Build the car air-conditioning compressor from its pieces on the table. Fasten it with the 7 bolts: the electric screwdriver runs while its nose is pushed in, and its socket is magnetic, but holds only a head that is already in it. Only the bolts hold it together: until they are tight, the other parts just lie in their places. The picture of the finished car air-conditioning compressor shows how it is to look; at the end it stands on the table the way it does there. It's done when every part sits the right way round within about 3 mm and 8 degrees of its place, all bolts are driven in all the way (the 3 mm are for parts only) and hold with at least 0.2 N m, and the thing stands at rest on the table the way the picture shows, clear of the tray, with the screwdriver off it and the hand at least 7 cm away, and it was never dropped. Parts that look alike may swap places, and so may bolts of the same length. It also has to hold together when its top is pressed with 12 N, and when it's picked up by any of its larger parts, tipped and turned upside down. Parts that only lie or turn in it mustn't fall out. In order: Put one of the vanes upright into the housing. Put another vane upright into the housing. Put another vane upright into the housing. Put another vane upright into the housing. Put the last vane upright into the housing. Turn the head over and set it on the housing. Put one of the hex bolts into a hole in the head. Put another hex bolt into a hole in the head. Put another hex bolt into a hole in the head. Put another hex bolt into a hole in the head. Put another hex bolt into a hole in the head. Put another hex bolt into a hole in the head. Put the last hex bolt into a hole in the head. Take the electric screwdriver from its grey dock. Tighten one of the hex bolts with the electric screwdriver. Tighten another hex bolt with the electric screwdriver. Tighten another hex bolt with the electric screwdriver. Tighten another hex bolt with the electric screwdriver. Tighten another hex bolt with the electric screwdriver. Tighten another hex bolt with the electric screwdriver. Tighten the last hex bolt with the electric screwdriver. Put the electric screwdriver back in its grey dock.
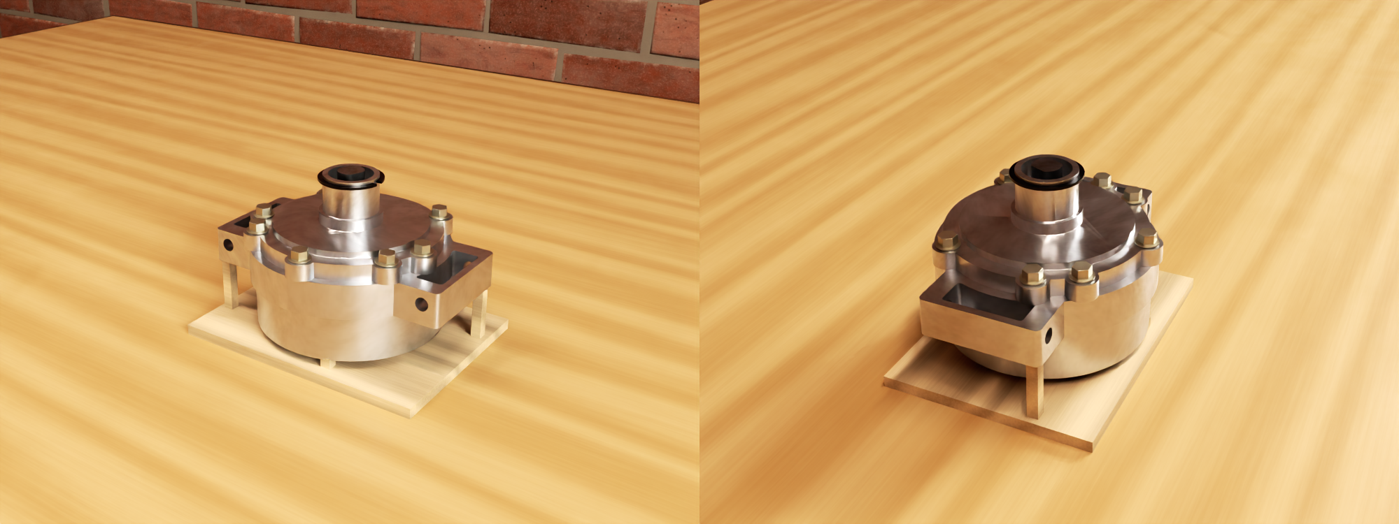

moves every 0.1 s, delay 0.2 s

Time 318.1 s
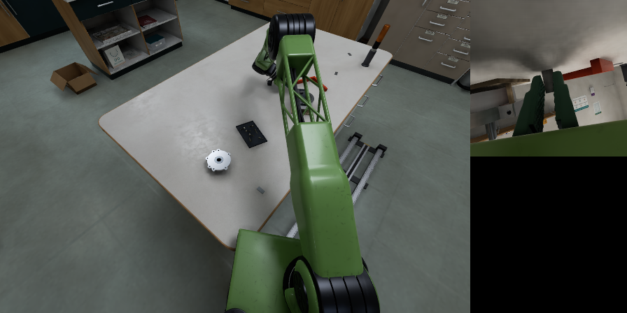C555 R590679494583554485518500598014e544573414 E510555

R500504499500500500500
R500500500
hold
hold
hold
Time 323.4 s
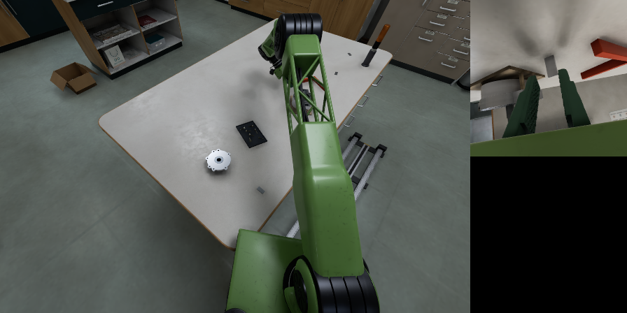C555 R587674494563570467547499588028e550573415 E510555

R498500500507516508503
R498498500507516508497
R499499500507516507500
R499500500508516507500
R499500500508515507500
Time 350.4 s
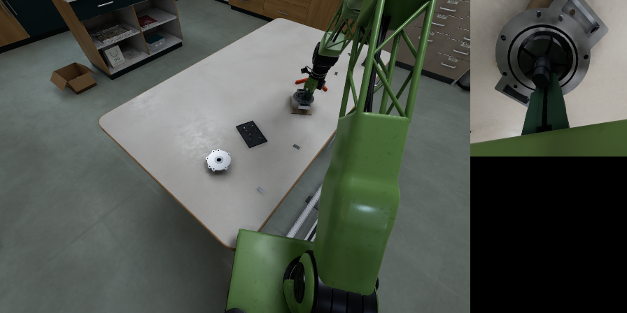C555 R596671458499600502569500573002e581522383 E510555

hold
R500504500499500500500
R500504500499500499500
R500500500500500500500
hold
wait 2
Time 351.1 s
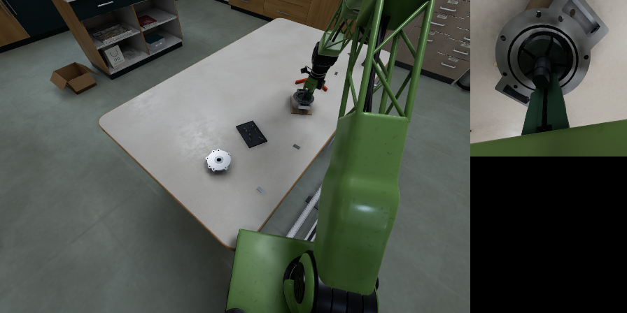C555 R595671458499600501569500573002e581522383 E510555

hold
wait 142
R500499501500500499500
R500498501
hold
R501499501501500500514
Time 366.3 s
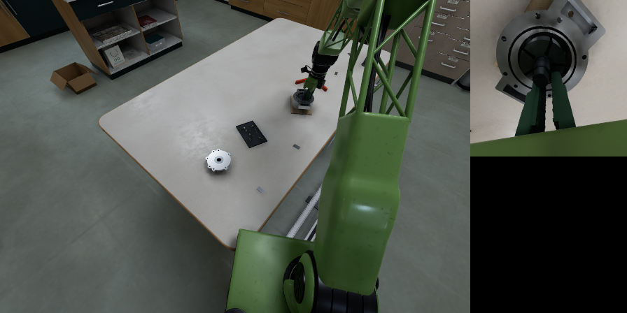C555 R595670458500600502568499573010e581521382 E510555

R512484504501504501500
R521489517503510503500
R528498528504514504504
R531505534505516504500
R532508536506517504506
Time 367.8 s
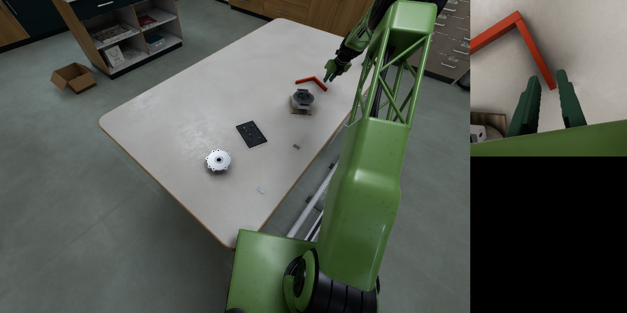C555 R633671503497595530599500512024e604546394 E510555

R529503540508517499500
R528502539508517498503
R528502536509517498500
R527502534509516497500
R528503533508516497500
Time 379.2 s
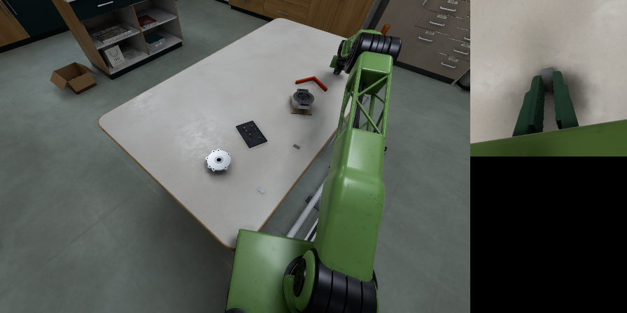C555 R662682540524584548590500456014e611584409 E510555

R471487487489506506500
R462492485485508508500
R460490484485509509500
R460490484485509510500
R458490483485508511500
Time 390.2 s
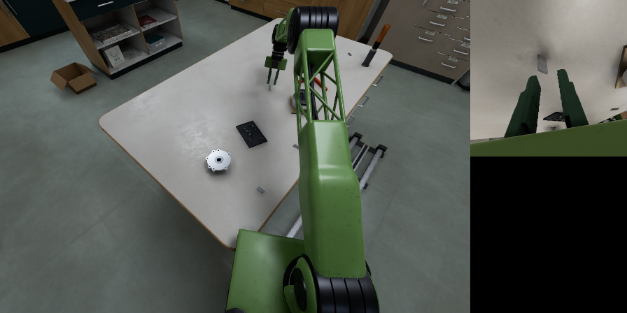C555 R552673493489592463596500472026e558566412 E510555

R501499501511485499500
R500499502510484499500
R498500502510484500503
R497498502510485501503
R498497503510485501497
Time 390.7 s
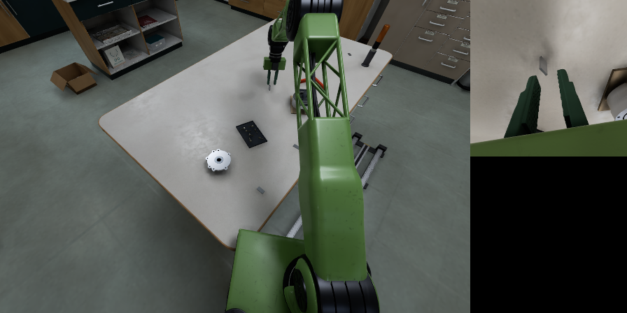C555 R553674494500598479600500502026e553555407 E510555

R498499504510485501500
R497499502509487502500
R498501501506491502500
R499504501504495501500
R500505500502498501500
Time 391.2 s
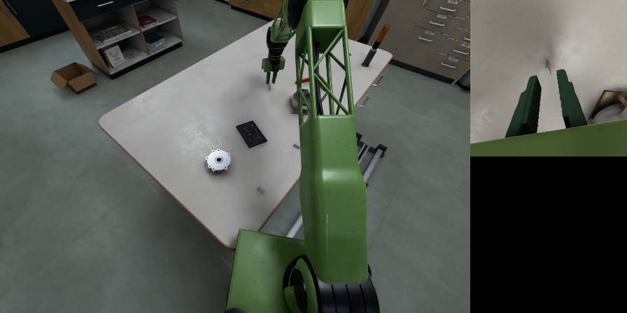C555 R551673495501600498596500529024e552545402 E510555

R500504500
R500503500500500500500
hold
hold
hold
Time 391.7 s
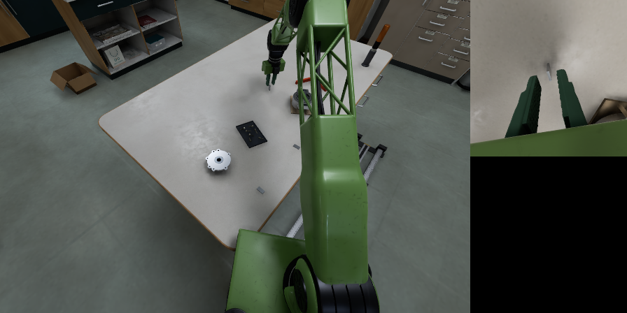C555 R551675495500600501594500533024e553544401 E510555

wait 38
R500500500500500500496
R501503500
R501508499500500500493
R501510499
R500509499
R500506499500500500493
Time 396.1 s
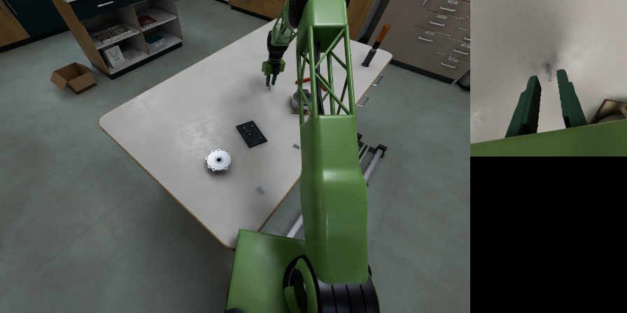C555 R551676495500600501594500533024e553545401 E510555

R500504500
hold
hold
R500500500500500500484
hold
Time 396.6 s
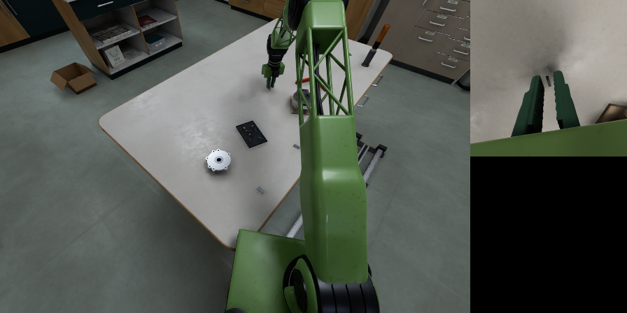C555 R551679495500600501594500533016e553546402 E510555

hold
hold
hold
hold
hold
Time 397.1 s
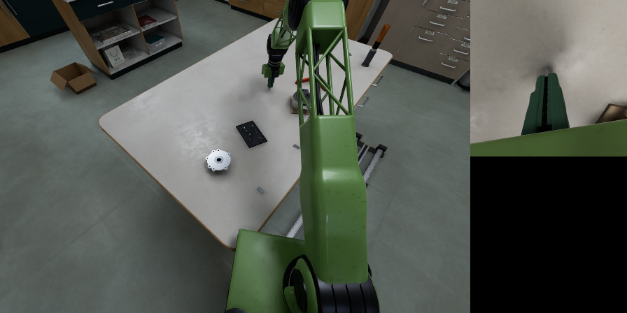C555 R551679495500600501594500533002e553546402 E510555

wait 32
R500499500
R501492499500501500500
R504484496500503500500
R512482486500508500500
R520486476500513500500
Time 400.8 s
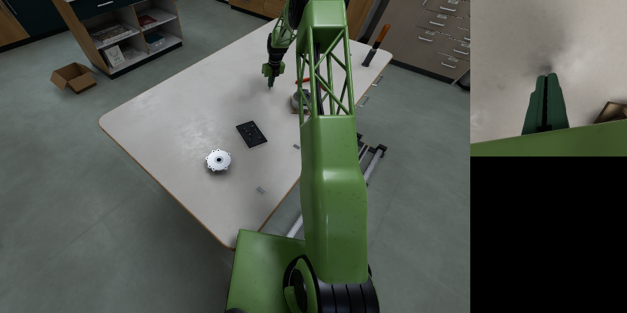C555 R552677495500600501595500532002e553545402 E510555

R525489470500516500500
R528487468500517500500
R530484468500517500500
R530481468499517500500
R529480468498517500500
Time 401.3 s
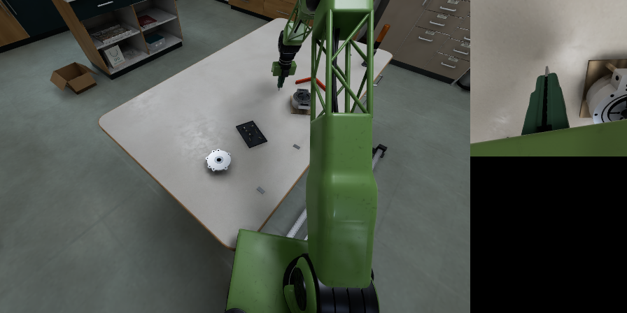C555 R564669481500600502600500506002e559532393 E510555

R527481467499517500500
R526485465499517500500
R525490465499517500500
R525496468499516500500
R522500472500514500500
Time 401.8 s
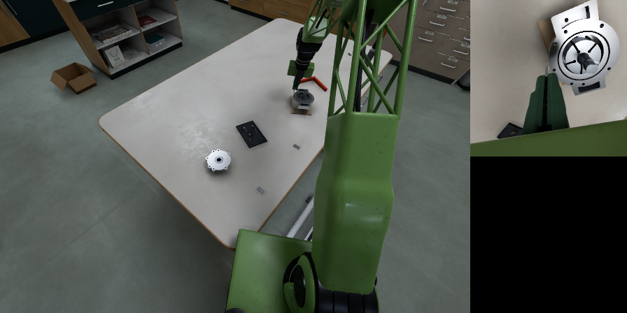C555 R579660463500600501597500475002e569518381 E510555

R517505485500509500500
R512509498500505500500
R507510505
R503505504
R500501502
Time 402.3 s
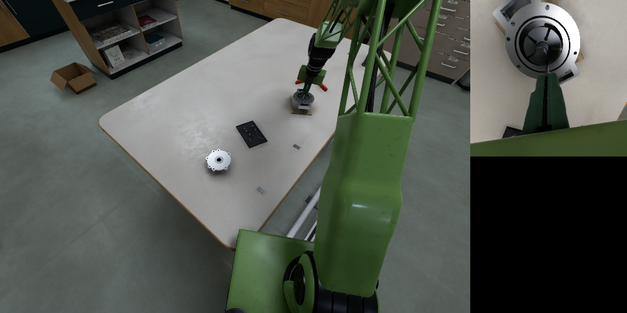C555 R588662455500600501590500457002e575513376 E510555

hold
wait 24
R500502502
R500503503
R501504503
R501503502
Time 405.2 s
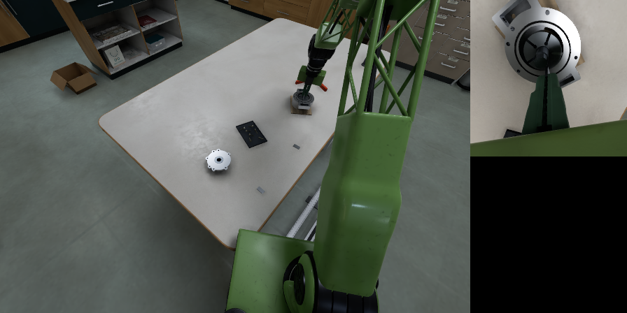C555 R589663456500600501590500457002e576515378 E510555

R501503502
R501503501
R501502501
R500501501
R499501500
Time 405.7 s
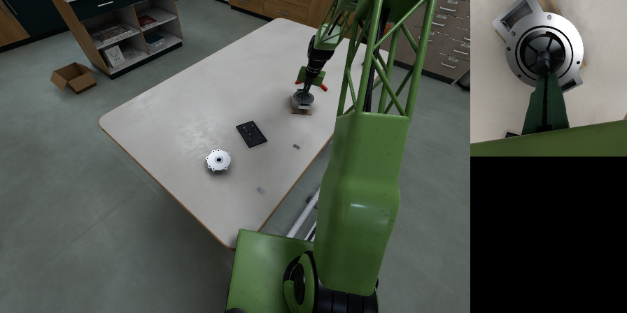C555 R589665457500600501590500457002e576517379 E510555

R499502500
R500502500
R500502500
R500504500
R500505500
R500500500
hold
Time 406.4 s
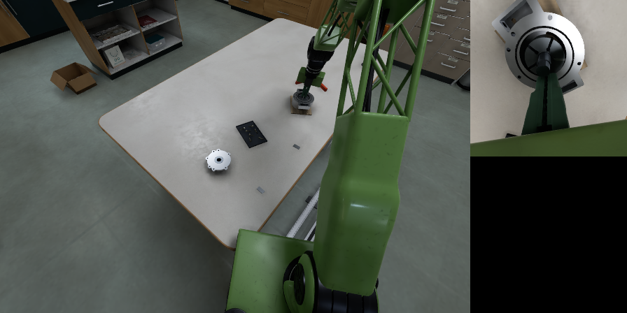C555 R589665457500600501590500457002e576517380 E510555

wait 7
R500501500
R500502500
R500503500
hold
hold
R500504500
hold
R499503500
hold
R500503501
R501503501
R501504500
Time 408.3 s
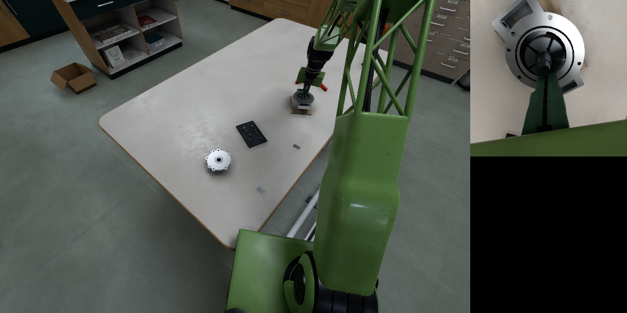C555 R589665457500600501590500457002e576517380 E510555

R501503500
R501503499
hold
R500503498
hold
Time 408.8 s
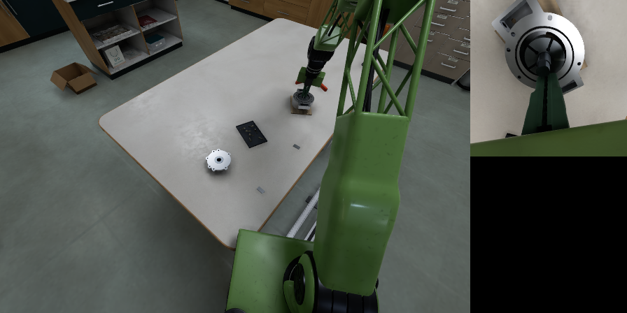C555 R589665457500600501590501457002e576517380 E510555

R499503499
R500502499
R500502499
R500502500
R500503500500499500500
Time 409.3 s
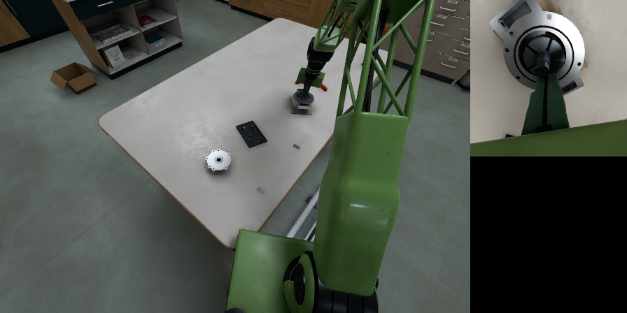C555 R589666457500600501590500457002e576517380 E510555

R500503500
R500503500501500500500
R500503500
R500504500
R500504500
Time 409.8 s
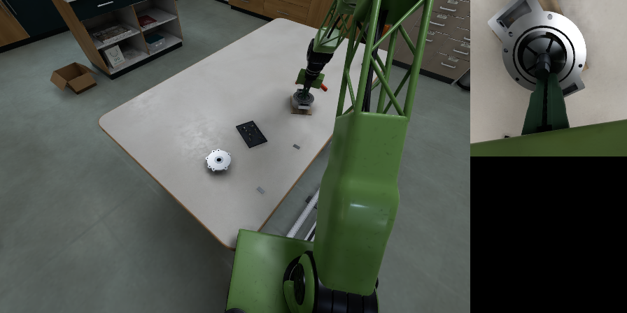C555 R589667457500600502591501458002e576518380 E510555

R500504500
R500503500
R500504500
R500504500
R500504500
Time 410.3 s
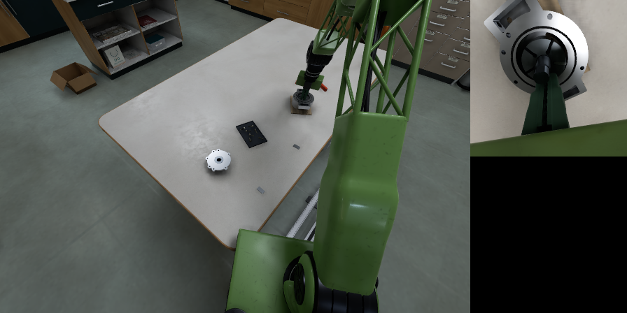C555 R589669457500600502591501458002e576519381 E510555

R500504500
R500504500
R500504500
R500503500
R500504500
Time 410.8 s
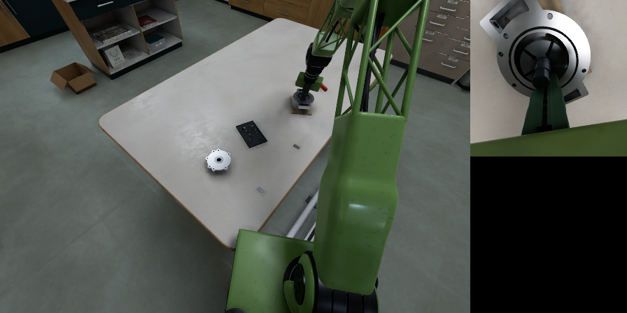C555 R589671457500600502591501458002e576520382 E510555

R500505500
hold
R500505500500500499500
hold
R500504500499500500500
hold
R500500500501500500500
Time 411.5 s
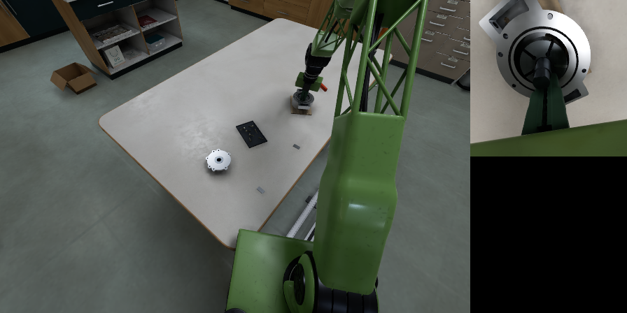C555 R589671457501600501591500458002e576520382 E510555

hold
hold
hold
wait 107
R500499500499500500500
R500498500
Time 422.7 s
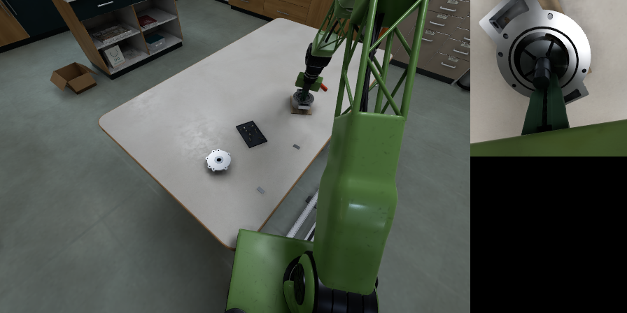C555 R589671457501600502591500458002e576520382 E510555

hold
R500500500500500500514
R500501500500500500504
R500500500
R500499500
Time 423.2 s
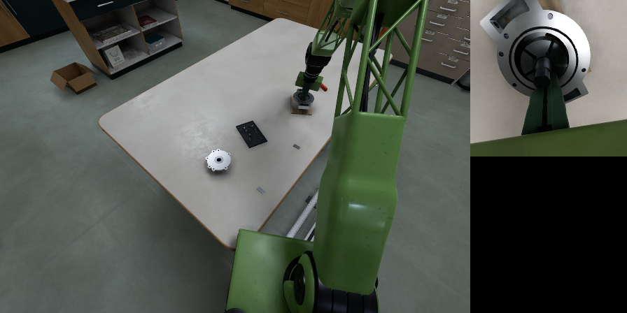C555 R589671457501600501591500458010e576520382 E510555

R500496499
R499488497
R497483492498498501500
R494485483495493502500
R492493476492488503503
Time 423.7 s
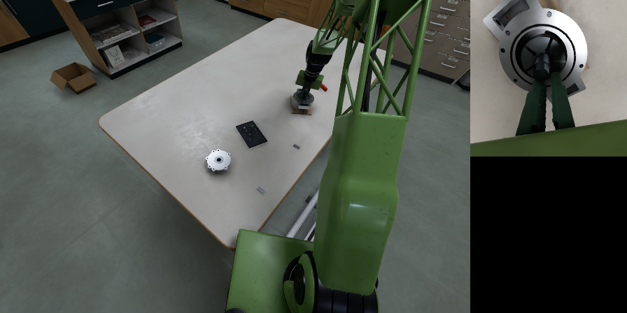C555 R588668456501600501591500458010e576518381 E510555

R491500472491486503500
R491503472490486503500
R492502472490485503500
R492502473489485502504
R492503473489485501500
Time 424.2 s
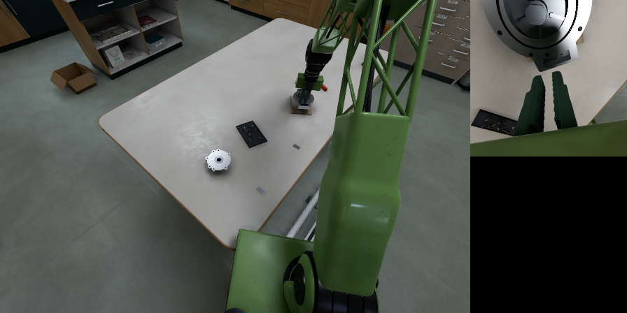C555 R584666443497599486598500480013e574515378 E510555

R493505473489485500503
R495506472490485500500
R496506473490486499500
R495506474489486499500
R494505474489485498504
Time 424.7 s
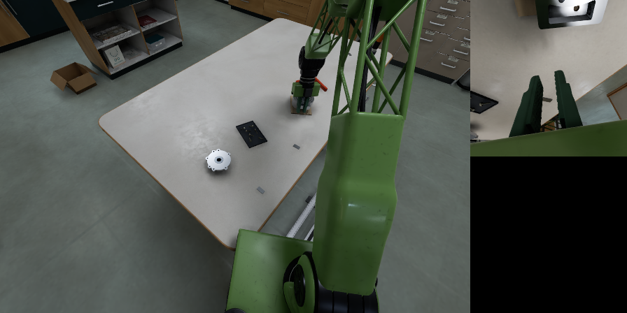C555 R580668428503595467600500508019e571516379 E510555

R494504475490485497500
R495503475490485497503
R496503475490485497500
R497503475490485496500
R496503475491485495500
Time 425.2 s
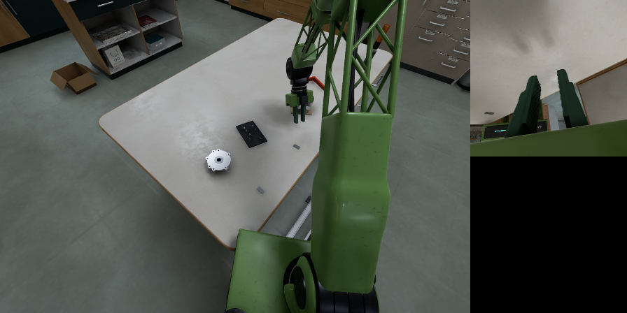C555 R578670414518587453594500535025e563518382 E510555

R495503475491486495504
R495502475491486494500
R495503476491485494503
R495503477492485494500
R497503478493486493500
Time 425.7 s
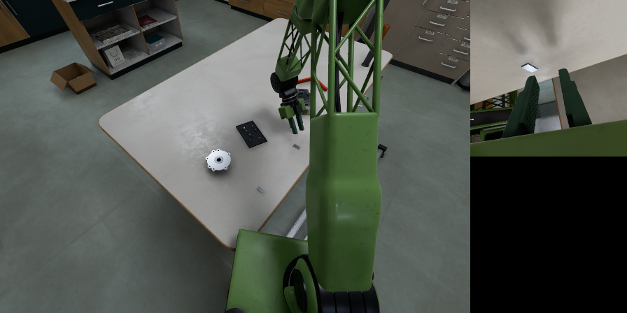C555 R575672400539576447581499559032e553520384 E510555

R497502479493486493500
R497504482494488494500
R498508488496492496500
R499512495498496498505
R500510498
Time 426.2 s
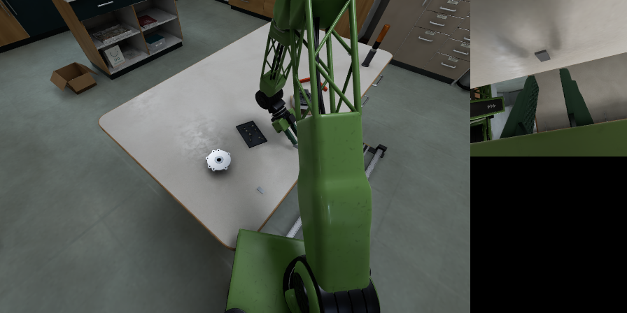C555 R574674389559564451564500577032e541523386 E510555

R501505499
hold
R500501500500500499497
hold
R500500500500500500500
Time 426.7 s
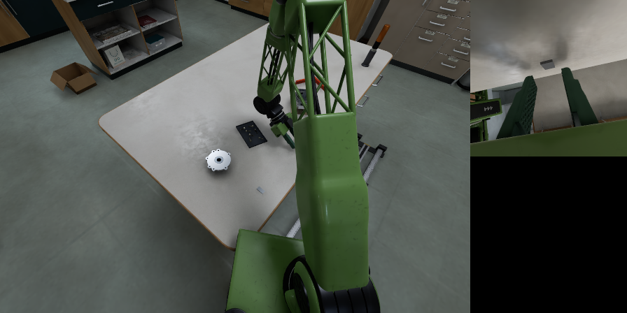C555 R574678388561563452562500578037e539527388 E510555

hold
hold
hold
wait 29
R500501501500500500492
R500503502
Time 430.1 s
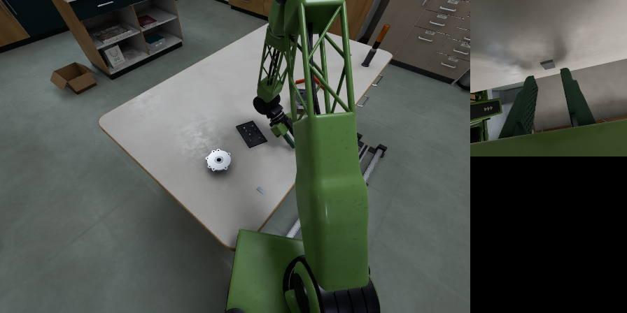C555 R574678388562562452562500579034e538527389 E510555

R500504502
R501504501
R501504501
R500504501
R500504500
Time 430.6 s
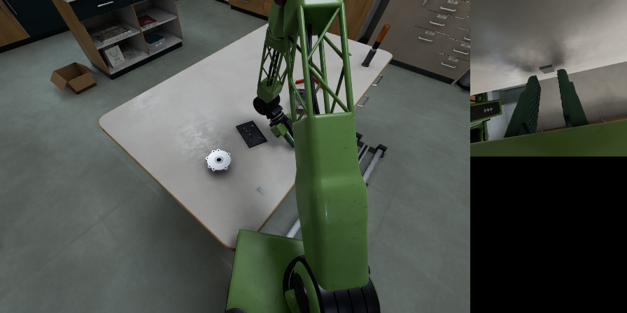C555 R574679389562562452562500579026e538528390 E510555

R500503500
R500503500
R500503500
R501503500
R500500500
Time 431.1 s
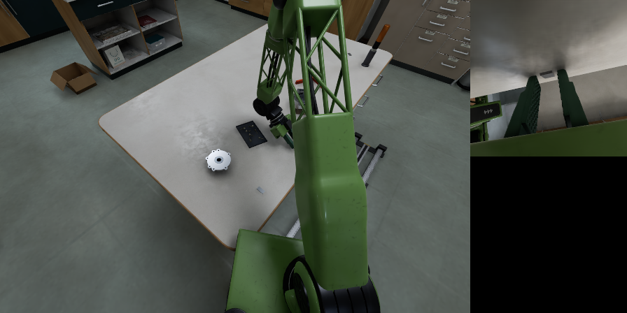C555 R574681389562562452562500578026e538530391 E510555

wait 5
R501500500500500500490
R502501499
R502501499500500500475
hold
hold
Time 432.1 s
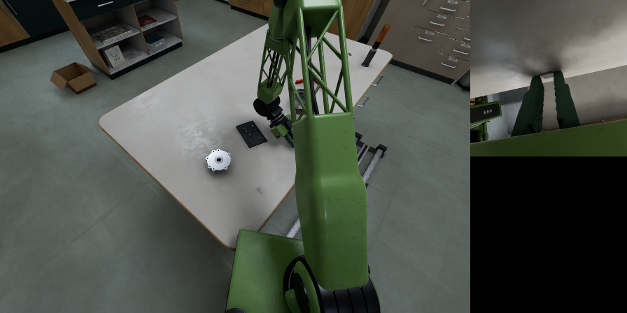C555 R574681389562562452562500579015e539530391 E510555

hold
hold
hold
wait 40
R501493501501500501500
R503485504501499502500
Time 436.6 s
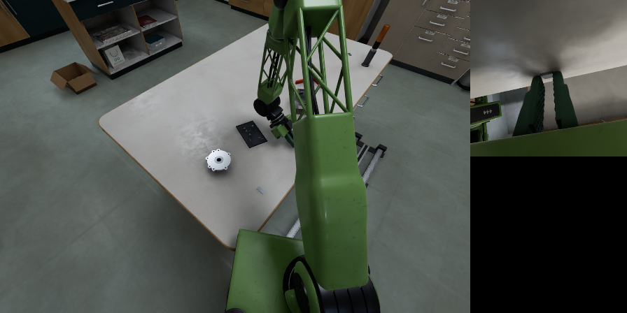C555 R574681389562562452562500579014e539530391 E510555

R510484515504498506500
R519490529508497510500
R525494537510496513500
R526496541510495514500
R526497542510495514500
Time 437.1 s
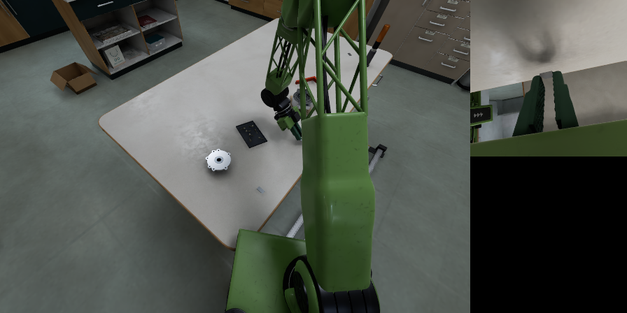C555 R580675397556572459559500580014e545522385 E510555

R526496543511495515500
R527496542511495515500
R528496540510495515500
R529497537510494515500
R529497534510494516500
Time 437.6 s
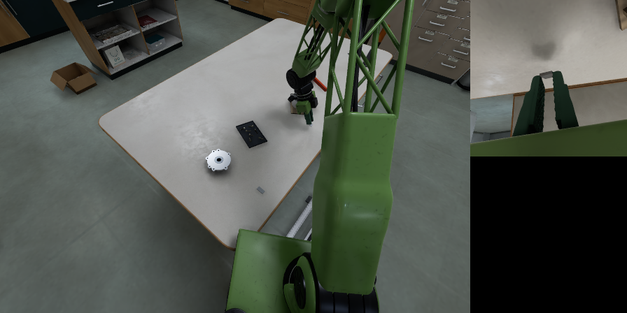C555 R594673420537590478552500585014e564515379 E510555

R529498533509495516500
R530499534509495516500
R528502535509495516500
R524504536508494516500
R516504538507494516500
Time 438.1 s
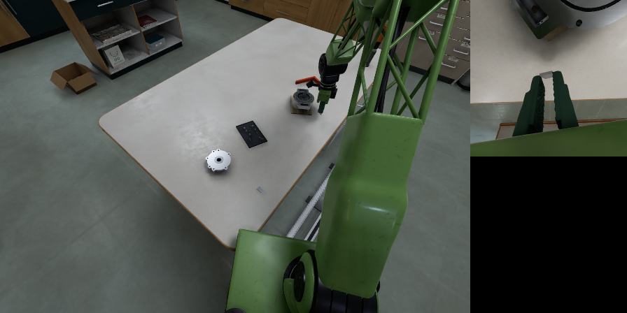C555 R610672438511599496544499590014e584515376 E510555

R510503540507495517500
R502502541507495517500
R497503542507494517500
R490502543507494517500
R487502543506494517500
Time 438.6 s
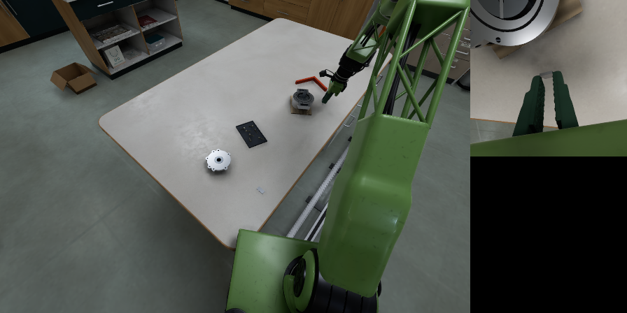C555 R616673459482598507534499594014e600525380 E510555

R485501544506494518500
R484499545505494518500
R485499543504494517500
R486500540504495516500
R490506529503497512500
